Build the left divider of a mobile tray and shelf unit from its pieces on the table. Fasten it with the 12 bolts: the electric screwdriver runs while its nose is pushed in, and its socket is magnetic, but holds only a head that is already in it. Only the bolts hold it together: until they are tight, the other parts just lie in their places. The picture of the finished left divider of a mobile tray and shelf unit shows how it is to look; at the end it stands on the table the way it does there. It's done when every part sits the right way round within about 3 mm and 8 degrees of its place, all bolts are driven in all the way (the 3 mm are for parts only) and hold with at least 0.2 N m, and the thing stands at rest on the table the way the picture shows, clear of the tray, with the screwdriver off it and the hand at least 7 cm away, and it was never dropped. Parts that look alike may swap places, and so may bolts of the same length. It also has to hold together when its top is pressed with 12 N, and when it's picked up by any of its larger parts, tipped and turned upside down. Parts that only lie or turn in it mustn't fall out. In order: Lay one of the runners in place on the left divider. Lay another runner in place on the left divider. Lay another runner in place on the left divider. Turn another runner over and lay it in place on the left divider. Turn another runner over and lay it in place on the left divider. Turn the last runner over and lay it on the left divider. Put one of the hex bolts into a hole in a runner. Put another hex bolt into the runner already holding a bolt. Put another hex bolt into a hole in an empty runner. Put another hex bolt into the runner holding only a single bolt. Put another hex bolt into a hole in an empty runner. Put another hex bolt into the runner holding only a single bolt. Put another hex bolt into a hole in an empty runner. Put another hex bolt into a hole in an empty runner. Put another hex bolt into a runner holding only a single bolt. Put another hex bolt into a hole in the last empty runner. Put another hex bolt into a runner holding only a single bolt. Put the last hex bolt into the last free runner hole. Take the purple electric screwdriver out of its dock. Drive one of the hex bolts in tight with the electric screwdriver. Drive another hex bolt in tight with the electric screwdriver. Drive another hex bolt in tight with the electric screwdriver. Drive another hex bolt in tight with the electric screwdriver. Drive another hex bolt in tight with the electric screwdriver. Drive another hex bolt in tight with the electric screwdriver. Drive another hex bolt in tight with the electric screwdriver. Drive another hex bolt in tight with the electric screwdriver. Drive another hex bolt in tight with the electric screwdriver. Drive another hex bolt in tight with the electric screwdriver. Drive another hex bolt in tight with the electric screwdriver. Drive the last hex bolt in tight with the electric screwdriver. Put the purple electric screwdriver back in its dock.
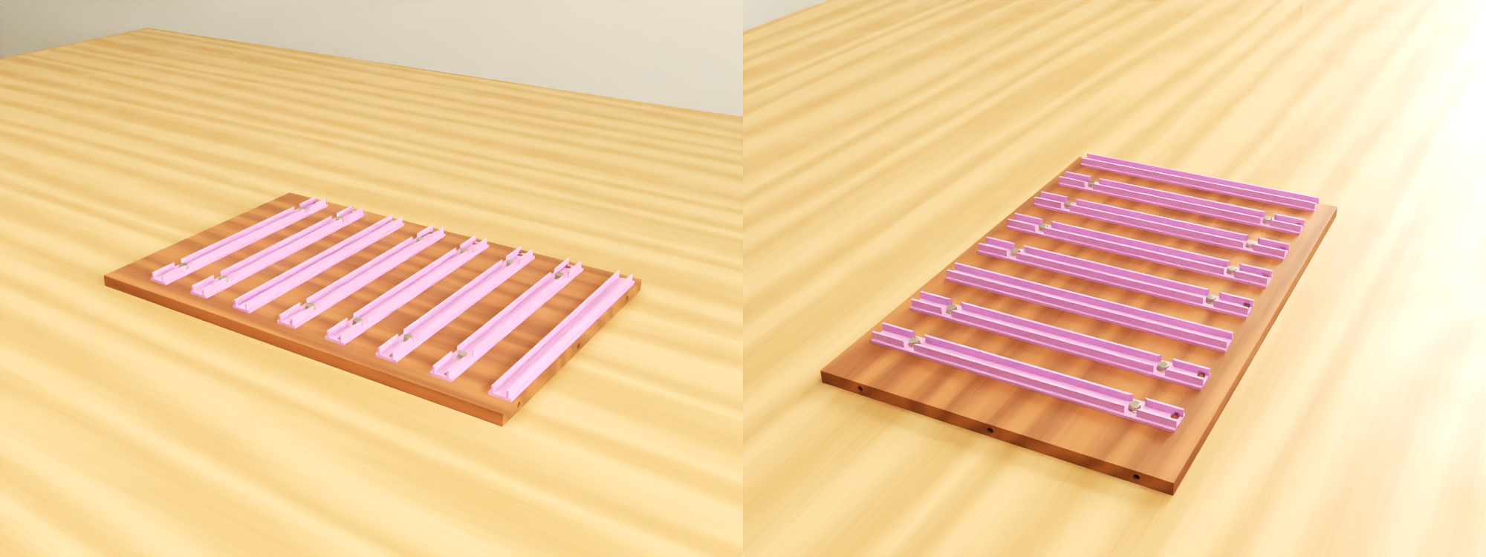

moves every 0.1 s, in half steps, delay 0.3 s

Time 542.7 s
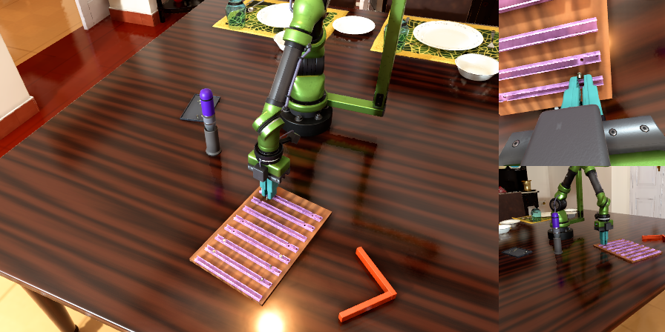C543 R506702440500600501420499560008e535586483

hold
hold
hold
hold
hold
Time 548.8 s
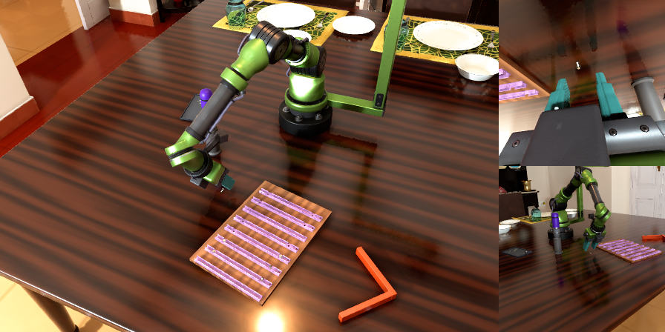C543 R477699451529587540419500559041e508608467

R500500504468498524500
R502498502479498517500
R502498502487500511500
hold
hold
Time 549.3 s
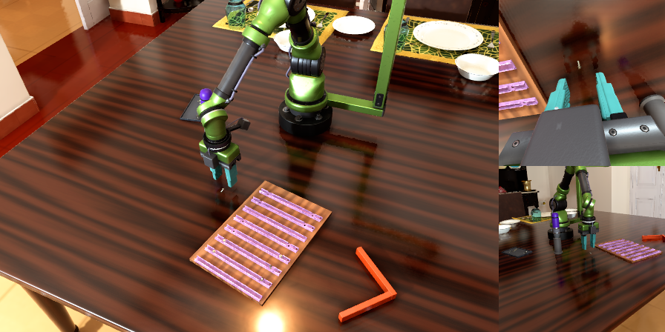C543 R477699452503600504420500559041e520588483

hold
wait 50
R500500500500500500486
R500504500498500500500
R500506498496500502500
R502508498496500504500
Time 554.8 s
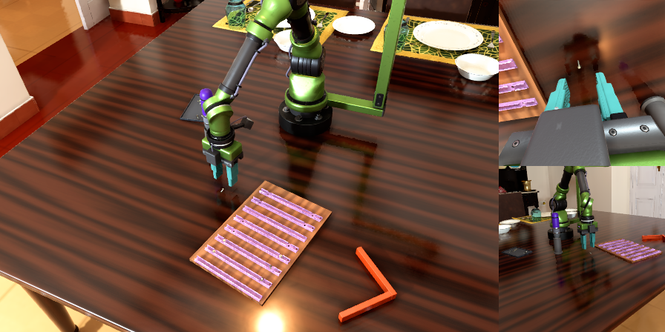C543 R478699452500600501420499560041e521586486

R502510498496498504500
R500510498496498504500
R498508498496500504500
hold
R500502500
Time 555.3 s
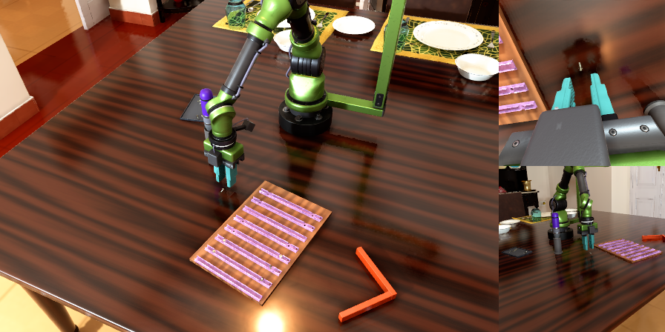C543 R478701452498600497419500559027e521586486

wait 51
R500500500500500500489
R500508500
R498516500500502500500
R498516500
R500512500
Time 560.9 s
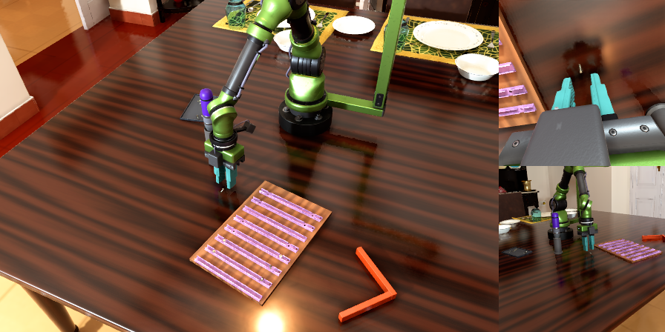C543 R478702451496600496419500559027e521586486

R500512500
R500512500
hold
hold
hold
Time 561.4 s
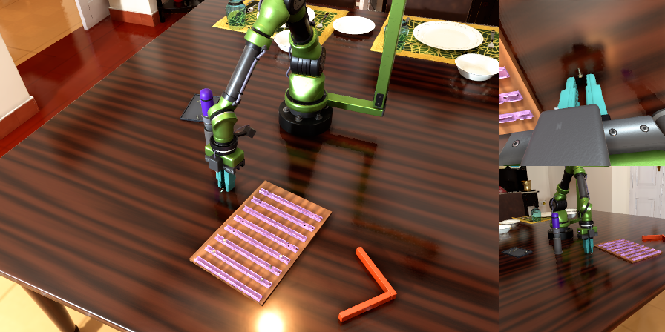C543 R477705451496600496420500560016e519588484

R500504500
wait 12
R500502500
R500500500500500500494
hold
hold
R500500500498500500504
hold
R500500498500500500500
hold
hold
hold
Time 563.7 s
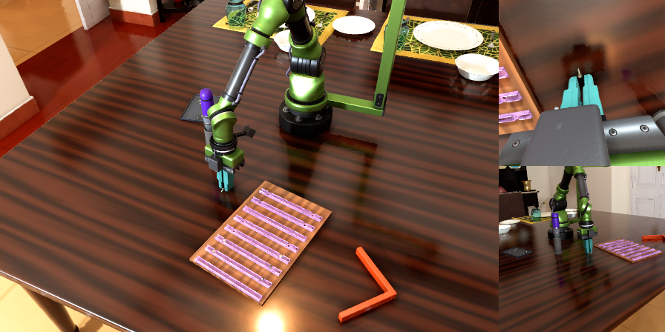C543 R477705452497600495420500560009e519588484

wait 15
R500498502
hold
hold
hold
hold
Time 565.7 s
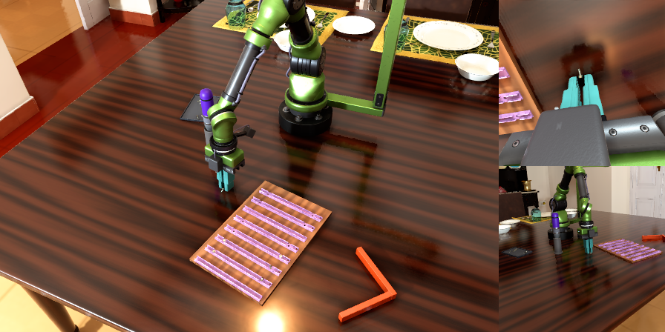C543 R477705451497600496420500560010e519588484

hold
hold
hold
hold
hold
hold
hold
hold
R500500500500500500497
hold
hold
hold
hold
hold
hold
R500500500500500500509
hold
hold
hold
hold
R500500500500500500509
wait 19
R500496498500500500504
R500490498500502500500
R502480492504508496500
R505468482511518489500
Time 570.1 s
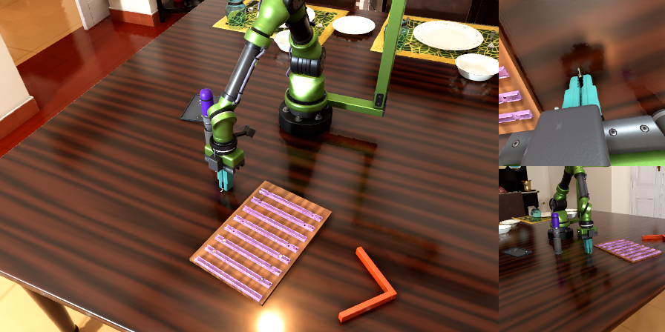C543 R477705452497600496420500560006e519588484

R510460471519530481500
R515458459526542474500
R517462449528552466500
R517472445527558460500
R516482443523560455500
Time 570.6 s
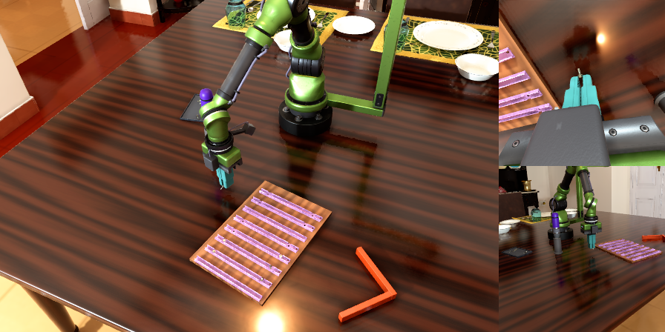C543 R479697447506600505431500573006e521589482

R516488443517560451500
R514492443511560449500
R512494443505560448500
R510496442501560448500
R507498444495560450500
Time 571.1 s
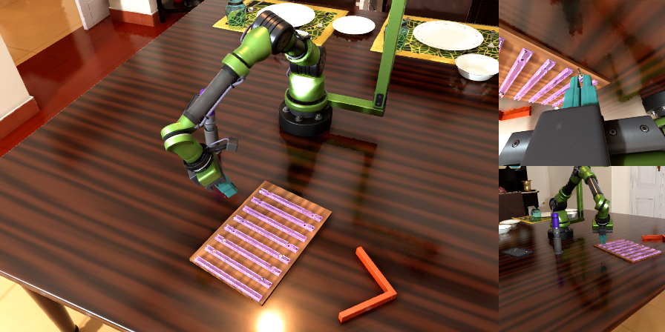C543 R483691432549586512478500597006e510604470

R503502448489560451500e464536504
R501510448485560453500
R499518456483554457500
R498522466482546467500
R497522478485534479500
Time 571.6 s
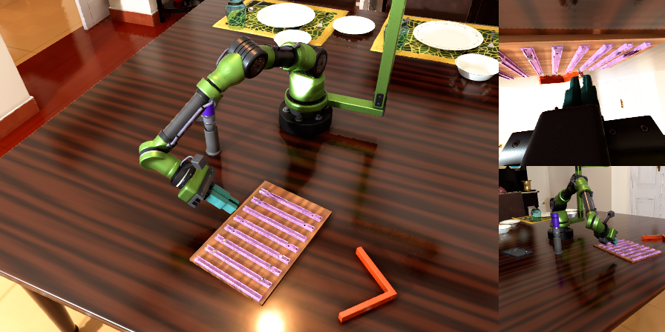C543 R485691417580555474531500595006e496618469

R499518490493520490500
R500510496496508494500
R502504498
hold
hold
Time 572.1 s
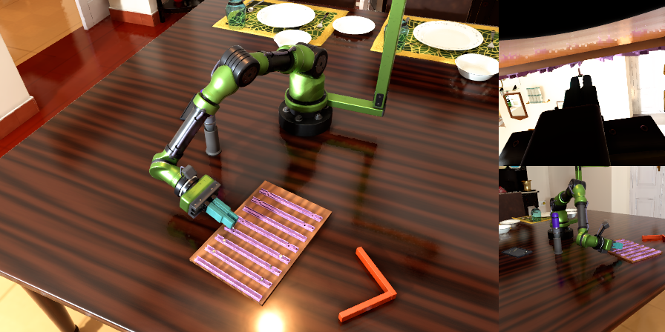C543 R485696411577532445559500581006e491624469

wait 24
R500502500
R500504498
R500504496
R500504498
R498504500
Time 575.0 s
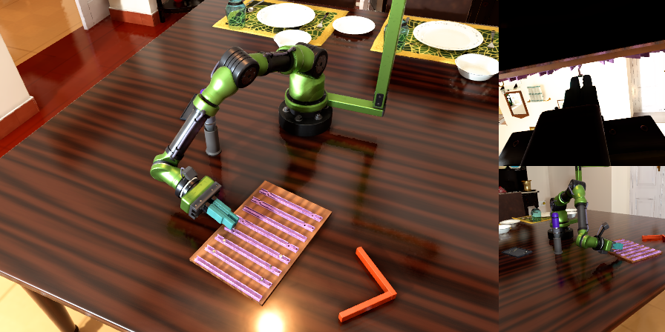C543 R485696411577531444559499581006e491624469

R498506500
R500506500
R500506500
R500504500
hold
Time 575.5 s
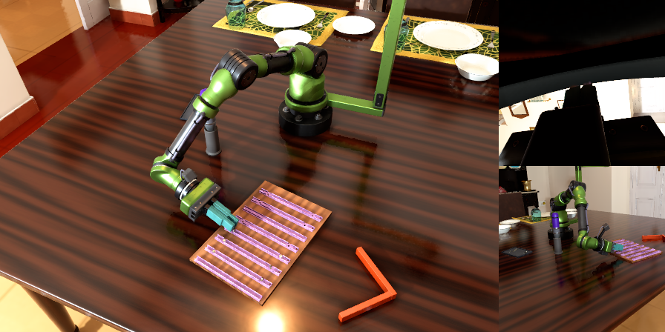C543 R485697410577531444559500581006e490626469

hold
hold
hold
hold
hold
hold
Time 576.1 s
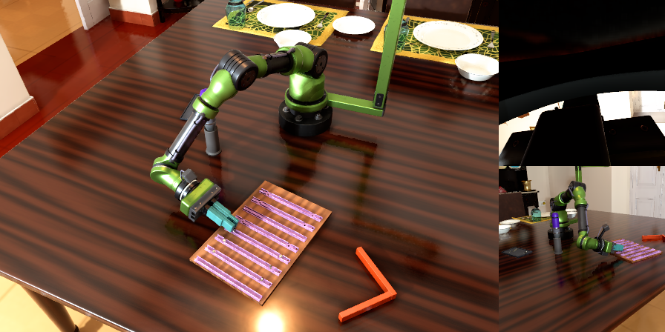C543 R485697410577531444559500581005e490626469

hold
hold
hold
hold
hold
hold
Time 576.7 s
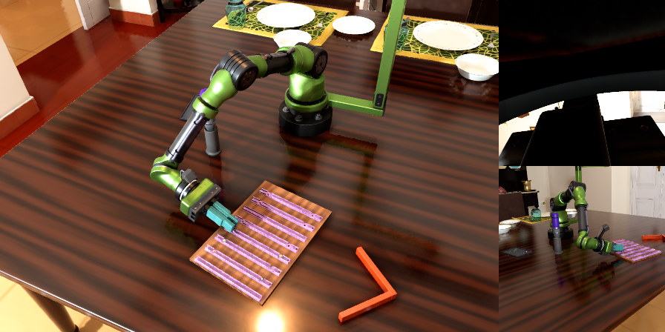C543 R485697410577531444559500581005e490626469

R500502502
R502502504
R502502506
hold
hold
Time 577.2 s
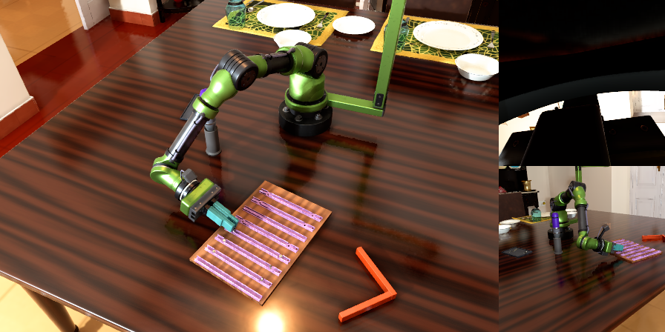C543 R485698410577531444559500581005e490626469

R500500500
R500500498
hold
R500500498
hold
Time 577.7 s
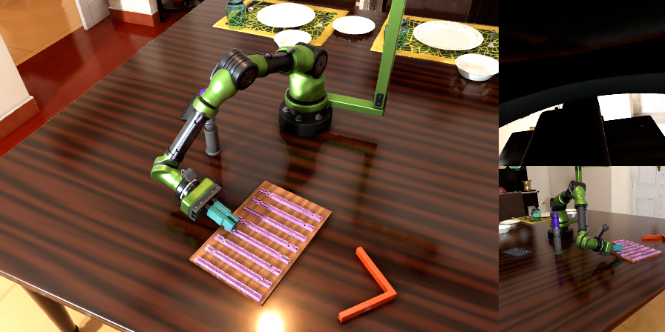C543 R485698411577531444559500581005e490626469

hold
hold
hold
hold
hold
